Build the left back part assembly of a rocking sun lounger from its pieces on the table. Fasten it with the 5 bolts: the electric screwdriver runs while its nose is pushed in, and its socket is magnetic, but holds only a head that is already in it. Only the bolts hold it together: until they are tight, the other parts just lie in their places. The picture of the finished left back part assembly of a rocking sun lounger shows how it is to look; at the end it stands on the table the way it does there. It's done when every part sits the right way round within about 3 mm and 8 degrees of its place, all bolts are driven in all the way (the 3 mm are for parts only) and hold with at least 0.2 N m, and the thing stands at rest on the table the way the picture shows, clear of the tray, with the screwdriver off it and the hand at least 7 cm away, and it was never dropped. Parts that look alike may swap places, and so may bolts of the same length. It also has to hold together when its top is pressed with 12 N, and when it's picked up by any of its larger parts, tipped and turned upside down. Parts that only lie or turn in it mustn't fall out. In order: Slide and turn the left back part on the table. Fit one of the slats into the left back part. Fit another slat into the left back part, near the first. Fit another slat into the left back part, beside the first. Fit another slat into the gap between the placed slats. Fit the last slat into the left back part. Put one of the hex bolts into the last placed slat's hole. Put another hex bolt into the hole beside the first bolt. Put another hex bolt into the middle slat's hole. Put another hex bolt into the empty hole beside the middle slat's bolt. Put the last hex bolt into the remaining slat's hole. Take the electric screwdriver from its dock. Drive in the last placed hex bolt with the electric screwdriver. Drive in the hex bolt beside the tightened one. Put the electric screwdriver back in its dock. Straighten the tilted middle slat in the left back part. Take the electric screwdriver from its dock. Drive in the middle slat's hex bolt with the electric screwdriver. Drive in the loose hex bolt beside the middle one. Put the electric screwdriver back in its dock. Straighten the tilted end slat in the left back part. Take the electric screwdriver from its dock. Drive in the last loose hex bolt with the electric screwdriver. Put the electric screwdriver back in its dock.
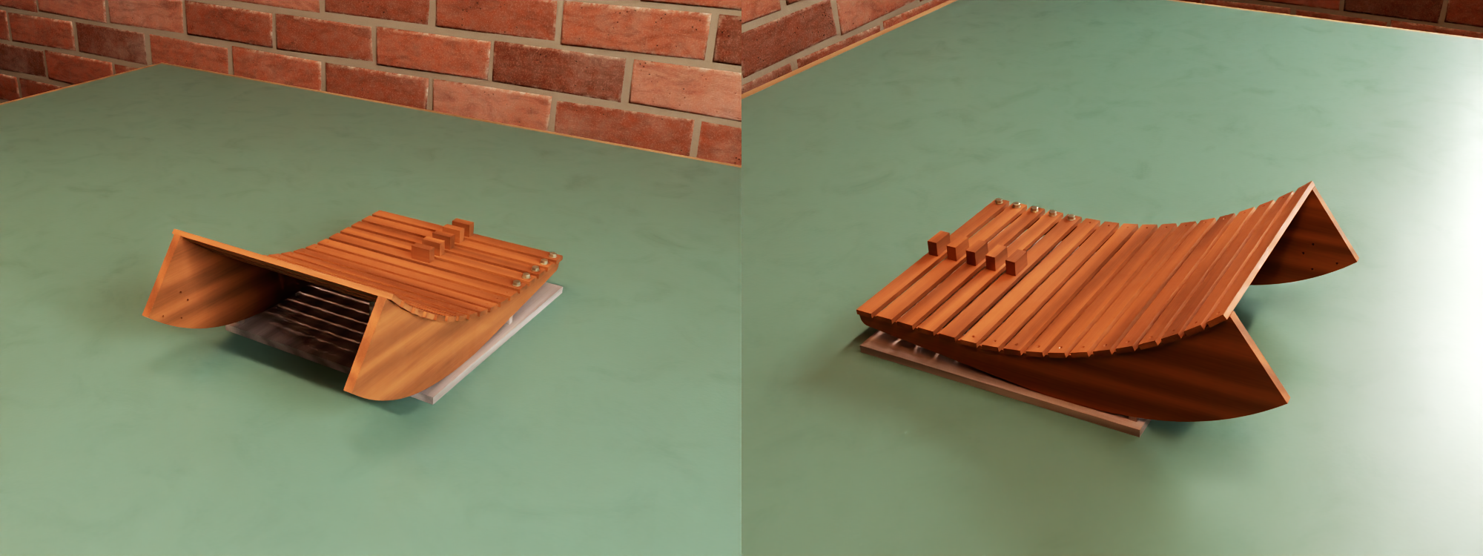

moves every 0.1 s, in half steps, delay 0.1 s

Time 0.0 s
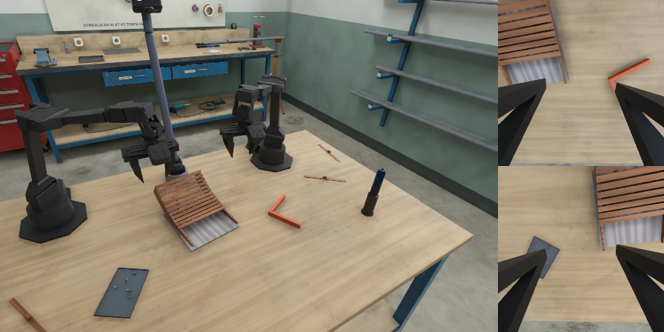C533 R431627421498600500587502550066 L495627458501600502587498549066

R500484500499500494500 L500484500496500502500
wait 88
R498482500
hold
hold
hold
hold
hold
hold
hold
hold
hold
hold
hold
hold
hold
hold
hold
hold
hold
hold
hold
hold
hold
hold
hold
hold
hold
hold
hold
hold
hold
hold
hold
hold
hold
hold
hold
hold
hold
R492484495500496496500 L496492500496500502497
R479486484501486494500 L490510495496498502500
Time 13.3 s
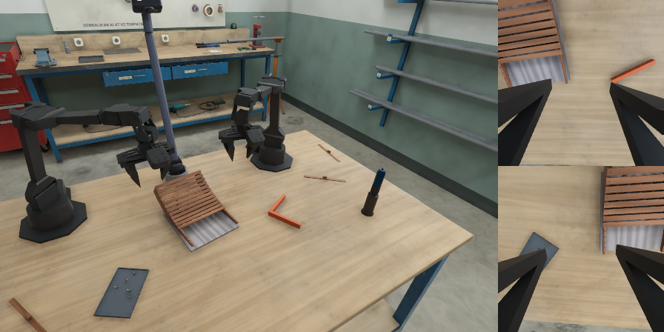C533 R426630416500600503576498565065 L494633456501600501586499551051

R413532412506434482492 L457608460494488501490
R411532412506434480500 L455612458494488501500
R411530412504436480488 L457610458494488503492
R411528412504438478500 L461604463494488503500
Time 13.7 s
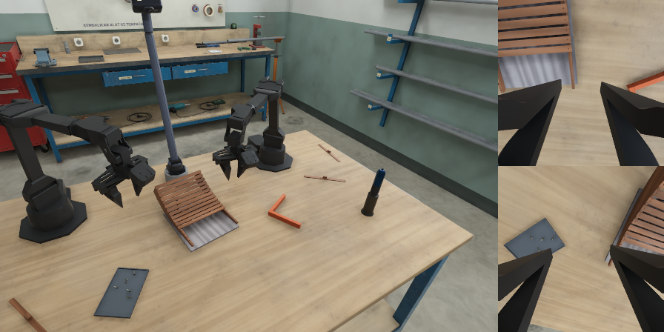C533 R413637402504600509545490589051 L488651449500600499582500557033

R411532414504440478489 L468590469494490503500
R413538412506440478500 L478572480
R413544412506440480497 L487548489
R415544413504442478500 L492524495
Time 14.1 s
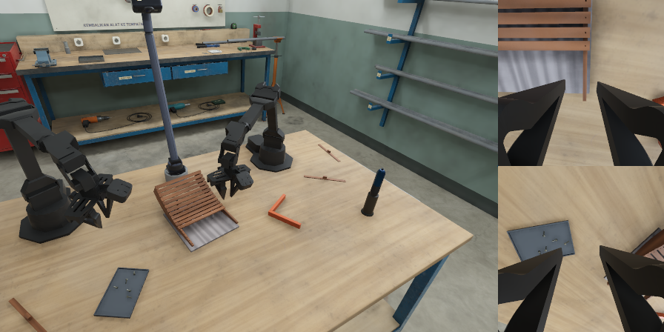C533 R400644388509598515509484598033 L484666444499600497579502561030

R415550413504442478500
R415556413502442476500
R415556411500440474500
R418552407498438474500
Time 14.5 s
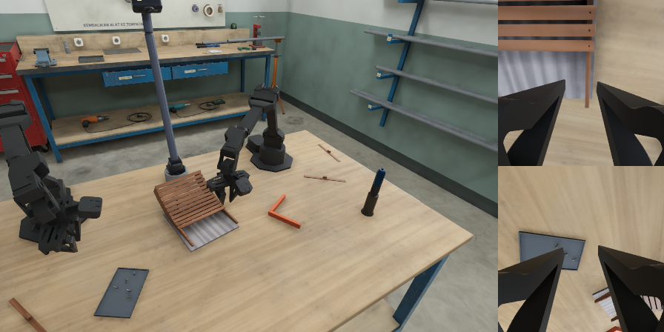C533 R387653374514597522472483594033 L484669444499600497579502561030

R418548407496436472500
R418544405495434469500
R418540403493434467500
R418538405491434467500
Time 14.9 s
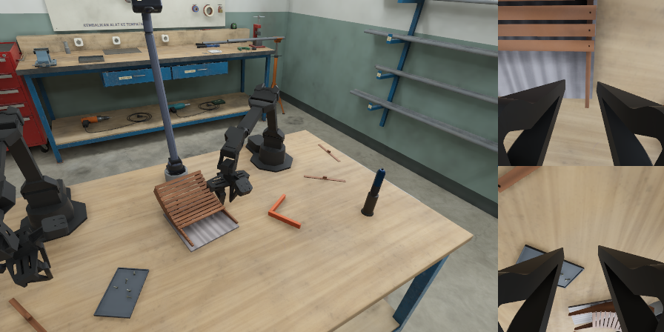C533 R376661362518594528440488579033 L484669444499600497579502561030

R429540418492446471500
R451544444494464481500
R475538468497482490500
R491522483
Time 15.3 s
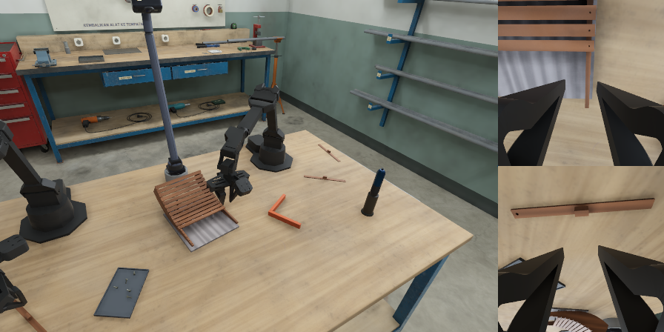C533 R363671350523591533416501555033 L484669444499600497579502561030

hold
hold
hold
hold
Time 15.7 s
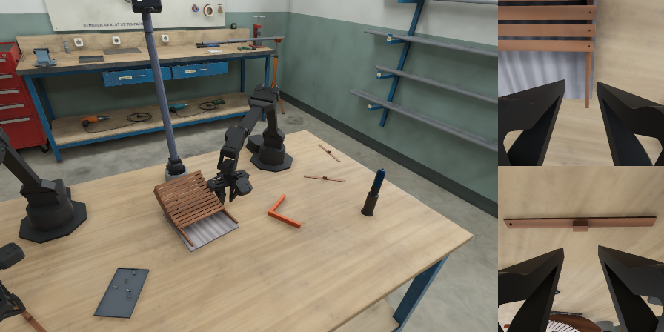C533 R363674349523591534415501553033 L484669444499600497579502561030

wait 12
L496492500
L494504505498498500500
L493520511498496498500
L491536517501494494500
L488548523501492492500
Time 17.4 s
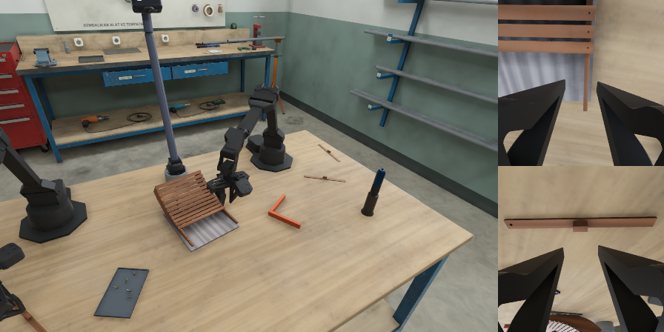C533 R363674349523591534415501553033 L484671445500600498578501563030

L488550521501494494500
L488548519500496496500
L491542511
L494536505
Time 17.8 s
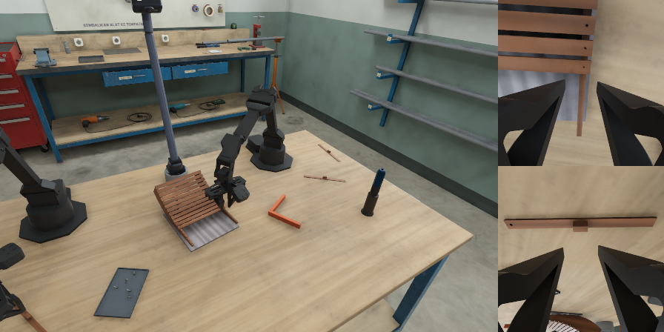C533 R363674349523591534415501553033 L483680448504600499576498565030

L494522501
hold
hold
hold
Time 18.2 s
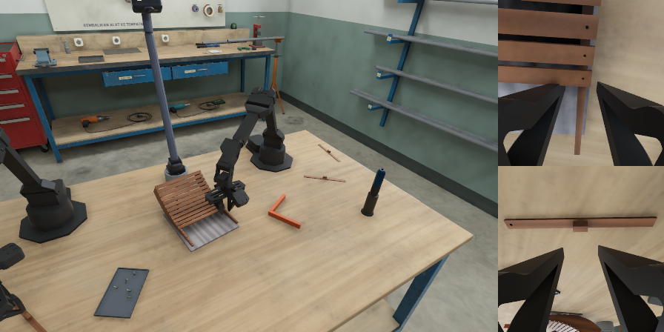C533 R363674349523591534415501553033 L483685449504600500576497565030

L496494500498500500470
hold
hold
L494492499
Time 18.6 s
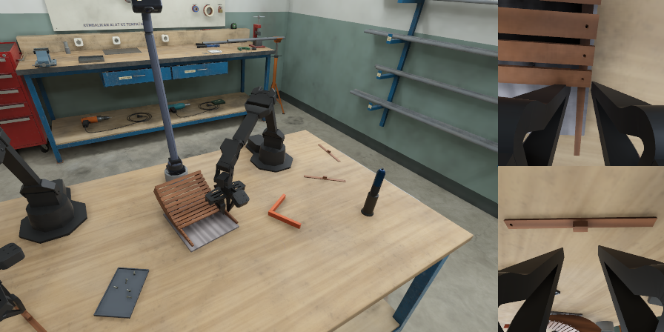C533 R363674349523591534415501553033 L483685449504600500576497565015

hold
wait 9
L497484508496492502500
L502474520494480503500
L511472541494462503500
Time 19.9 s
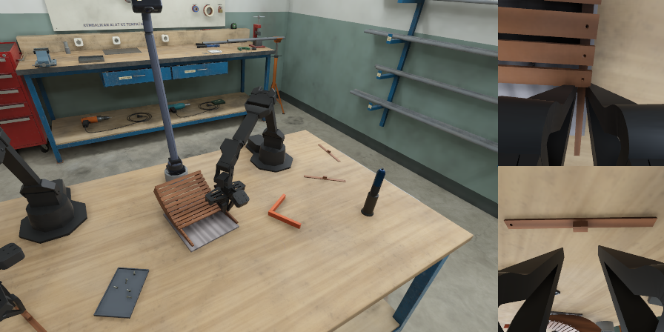C533 R363674349523591534415501553033 L483685449504600499575497566006

L517472560494448505500
L522474568494440505500
L522476572492436505500
L518480576492436503500
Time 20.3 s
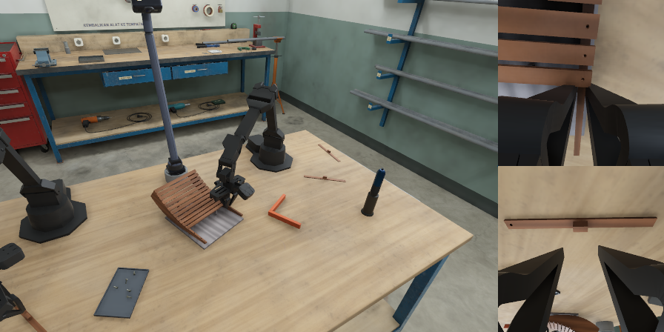C533 R363674349523591534415502553033 L485685457504600500558498582006

L510480575494436503500
L506482569494444503500
L503482556494452503500
L501484536494466503500
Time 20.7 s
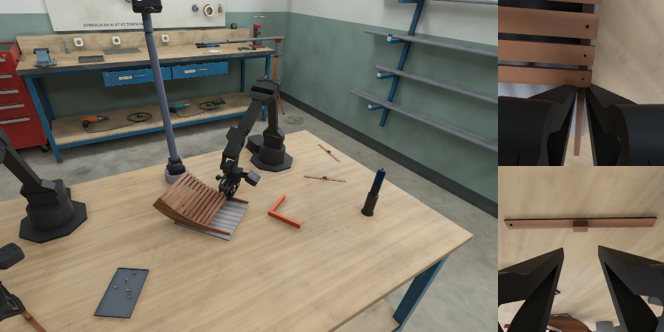C533 R363674349523591534415502553033 L487685471504600500523499597006

L500482518
hold
hold
R501490492 L500482496
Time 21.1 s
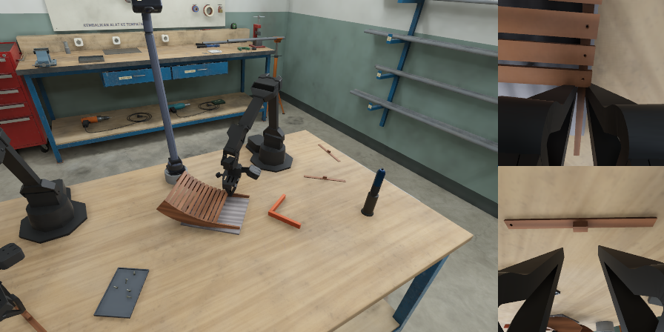C533 R363674349523591534415502553033 L487685475504600500513500599006

L500482496496498504520
L497484494
L495482494496500504518
L493470491
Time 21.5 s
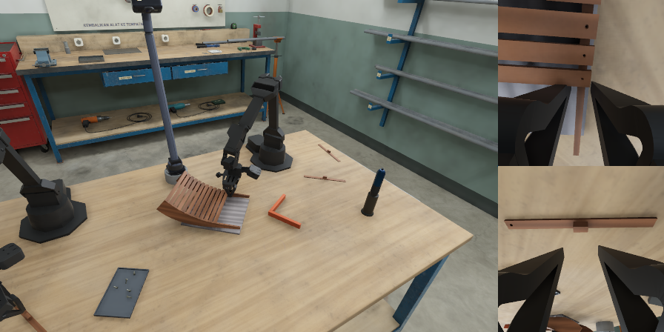C533 R363674349523591534415502553033 L487685475504600500513500599023

L491454489494500505500
L491434487
L489420483
L491422483492502505500
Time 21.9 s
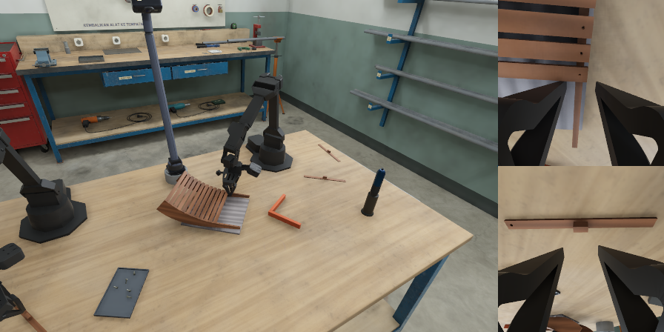C533 R363674349523591534415502553033 L487681476504600500513499599028

L491430485492502505506
L493446485
L493458487
L493468487494500505497
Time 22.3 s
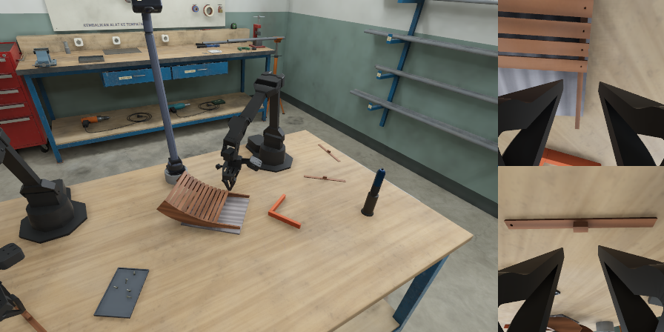C533 R363674349523591534415502553033 L486675475504600500513500599034

hold
hold
hold
hold
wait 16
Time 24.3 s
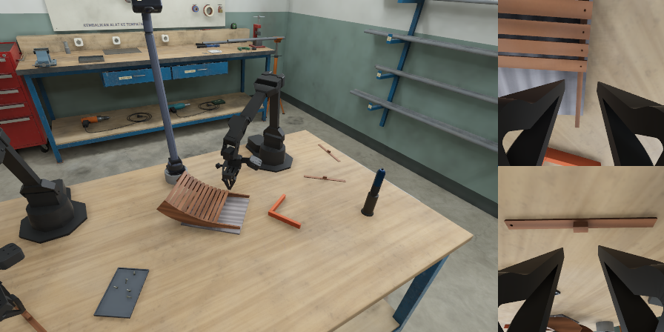C533 R363674349523591534415502553033 L486674475503600500513500599031

hold
hold
hold
hold
hold
hold
hold
hold
hold
hold
hold
hold
hold
hold
hold
hold
hold
hold
hold
hold
hold
hold
hold
L495476488
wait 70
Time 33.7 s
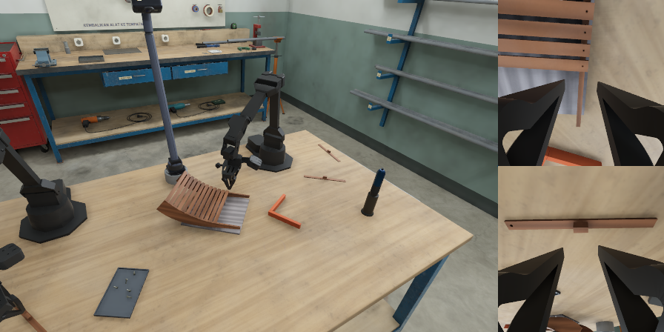C533 R363674349523591534415502553033 L486674475503600500513500599031

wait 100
R501490494
R500506496498504498500
R502524498502508498500
R502542500506510499500
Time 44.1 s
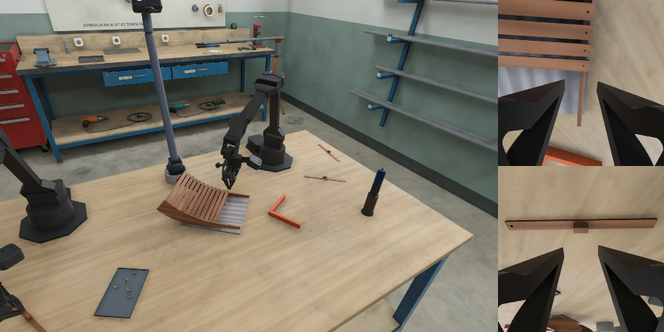C533 R363674349523591534415502553033 L486673475503600499513500599031

R500550502508512499500
R498546500504508498500
R498538498
R496524496
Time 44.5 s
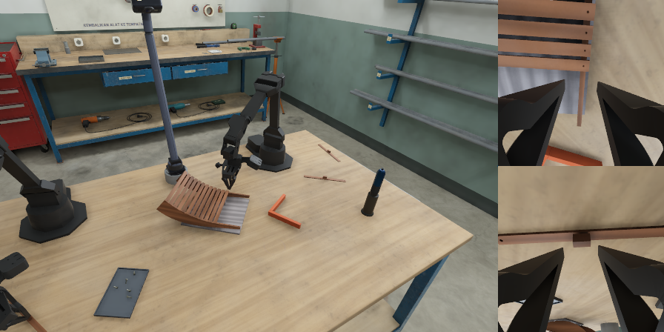C533 R363683349525590536418500557033 L486673475503600499513500599031

hold
hold
hold
R498494498498500498467
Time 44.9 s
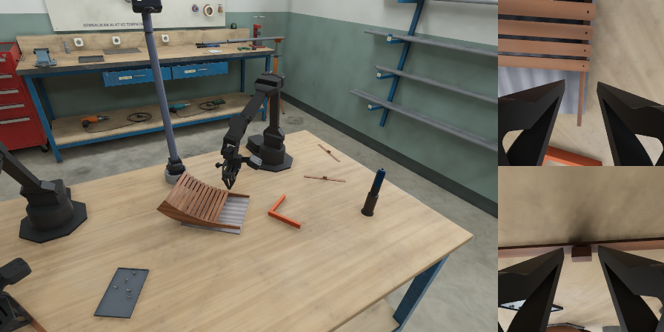C533 R363686349525590536418500557033 L486673475503600499513500599031

hold
hold
hold
hold
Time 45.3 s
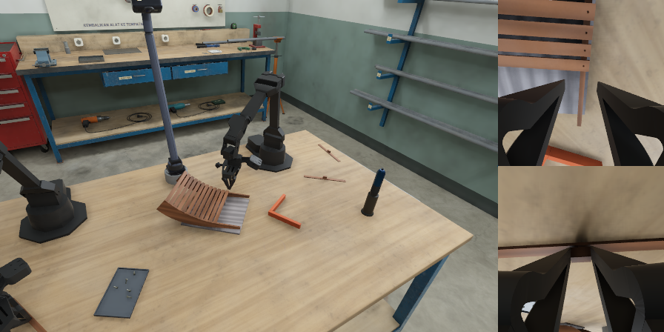C533 R363686349525590536418500557017 L486673475503600499513500599031

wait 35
R499482494 L499474492
R501456490494500498500 L505456488494500503500
R509428487492502499500 L525442490
R525404484488506499500 L561442495
R551396486488512499500 L600456504494498505500
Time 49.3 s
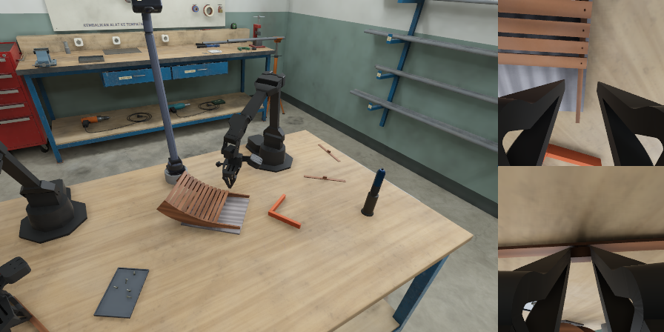C533 R363683350525589537418499558017 L488671475503600500514500599031

R591410494488518501500 L635478515496494504500
R622432500490526501500 L651490521498490502500
R644456506494530503500 L655494523498488502500
R652468511494532503500 L652494525496486502500
